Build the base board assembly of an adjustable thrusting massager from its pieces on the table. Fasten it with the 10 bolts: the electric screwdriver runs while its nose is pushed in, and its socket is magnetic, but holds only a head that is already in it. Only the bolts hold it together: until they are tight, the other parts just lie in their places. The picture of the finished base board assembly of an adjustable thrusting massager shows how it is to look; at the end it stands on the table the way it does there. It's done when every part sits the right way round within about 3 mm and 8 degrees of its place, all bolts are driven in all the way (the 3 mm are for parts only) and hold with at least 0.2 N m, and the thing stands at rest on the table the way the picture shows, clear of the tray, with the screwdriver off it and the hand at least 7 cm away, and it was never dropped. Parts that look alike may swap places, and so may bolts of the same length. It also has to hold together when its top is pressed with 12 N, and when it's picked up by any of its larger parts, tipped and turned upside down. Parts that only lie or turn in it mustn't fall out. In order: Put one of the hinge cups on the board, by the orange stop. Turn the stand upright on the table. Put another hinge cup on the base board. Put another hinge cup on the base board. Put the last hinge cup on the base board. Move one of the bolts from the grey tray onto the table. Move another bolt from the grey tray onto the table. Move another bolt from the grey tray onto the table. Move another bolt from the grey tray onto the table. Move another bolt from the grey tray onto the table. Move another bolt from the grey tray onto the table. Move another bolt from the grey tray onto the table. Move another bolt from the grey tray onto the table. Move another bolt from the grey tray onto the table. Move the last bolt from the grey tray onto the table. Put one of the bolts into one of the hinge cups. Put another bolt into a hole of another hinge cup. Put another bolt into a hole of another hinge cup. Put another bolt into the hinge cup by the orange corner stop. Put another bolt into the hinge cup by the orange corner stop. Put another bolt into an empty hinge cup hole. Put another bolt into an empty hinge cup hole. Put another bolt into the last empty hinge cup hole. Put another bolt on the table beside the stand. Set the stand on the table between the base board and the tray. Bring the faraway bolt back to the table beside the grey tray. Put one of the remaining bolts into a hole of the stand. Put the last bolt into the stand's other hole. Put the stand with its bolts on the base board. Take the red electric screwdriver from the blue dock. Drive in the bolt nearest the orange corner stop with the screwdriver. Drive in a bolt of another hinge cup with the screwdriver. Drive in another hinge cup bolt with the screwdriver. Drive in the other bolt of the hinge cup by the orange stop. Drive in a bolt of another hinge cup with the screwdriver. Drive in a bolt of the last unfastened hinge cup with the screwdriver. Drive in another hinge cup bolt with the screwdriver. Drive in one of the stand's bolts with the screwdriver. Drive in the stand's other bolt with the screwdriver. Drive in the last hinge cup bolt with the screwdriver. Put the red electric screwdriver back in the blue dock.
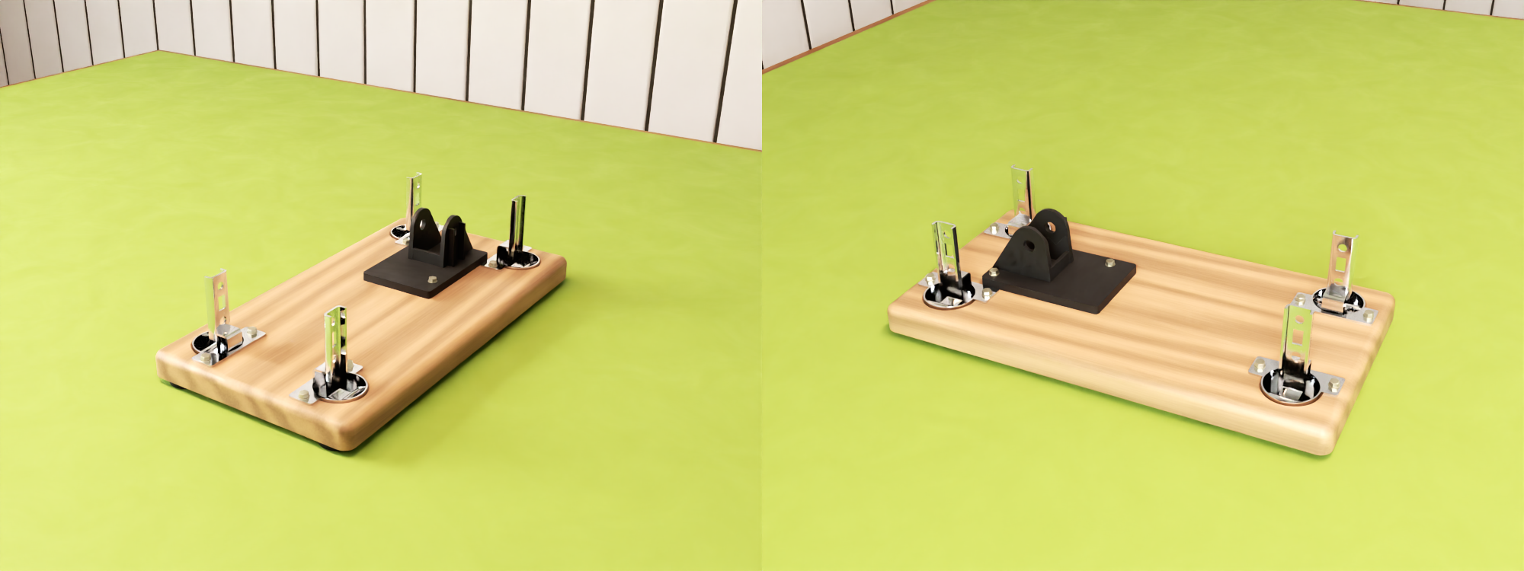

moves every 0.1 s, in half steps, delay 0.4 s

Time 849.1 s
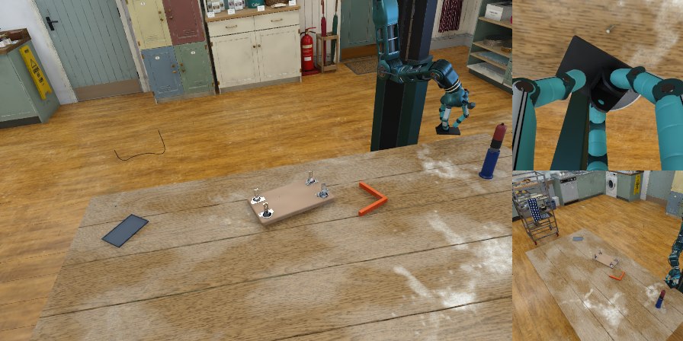C534 R689683580501600500404501528031t500477652i521512653m479512653e643641643

R500500500
Ri477487488
hold
Rm523487487
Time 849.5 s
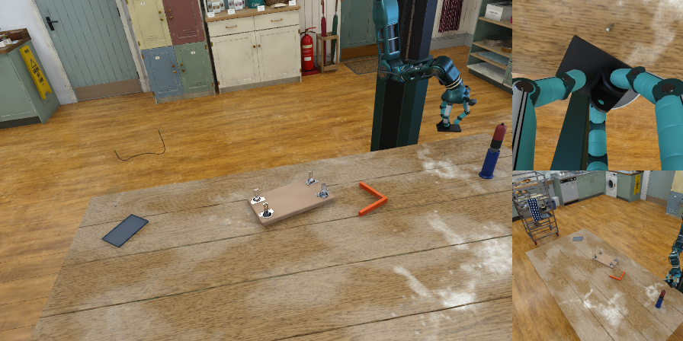C534 R689680580501600500404501528031t500477652i521512653m479512653e644640642

hold
Rm524486487
Ri477486487
hold
Ri476486487
hold
hold
hold
hold
Rm524486486
hold
Ri475486486
Rm525486486
hold
hold
hold
hold
Ri475485486
hold
hold
Rm526485485
Ri474485485
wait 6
Ri473485485
hold
hold
Rm527485484
hold
Ri473484484
hold
hold
Rm527484484
hold
B501500499
R498500499 B502500497
B503500496
R495500497500502500500m528484483 B504500495
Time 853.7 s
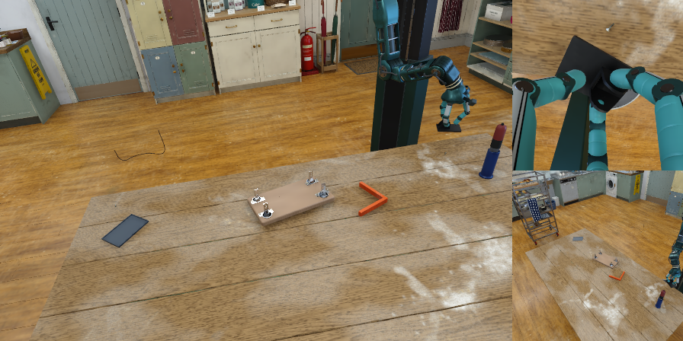C534 R689680580501600500404501528030t500477652i521512653m479512653e644640642

Ri472484483 B505500494
R496498499 B506500493
B507500492
R498500499 B508500491
